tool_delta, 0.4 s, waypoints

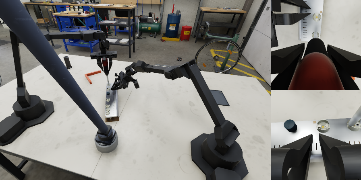R -136 519 698, -70 71 -10, -13 0 99, 10. L -177 411 753, 2 100 -2, -99 2 -14, 35. Camera 571, 0 60 80, 100 -1 0

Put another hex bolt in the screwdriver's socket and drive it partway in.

R500500500500500500499 L500501497501500500489
